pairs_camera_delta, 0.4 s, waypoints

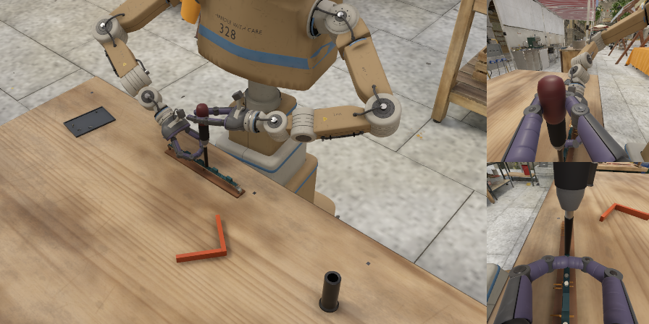R -131 -15 1696, 65 75 -10, -67 50 -55, 0, tips 0 -6 130, 0 4 130. L -119 -143 1591, -89 -21 40, 43 -61 66, 10, tips 0 -10 149, 0 -36 157. Base. Camera 1178, -1 -74 -67

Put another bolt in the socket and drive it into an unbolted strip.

R: position x=+0 y=+0 z=+0 thumb thumb_x=+0 thumb_y=+2 thumb_z=-1 index index_x=+0 index_y=-4 index_z=-2 | L: position x=+4 y=+3 z=-2 rotation rx=+1.3 ry=-0.7 rz=+0.7 grip=-10 thumb thumb_x=+10 thumb_y=-45 thumb_z=-38 index index_x=-11 index_y=+58 index_z=-15
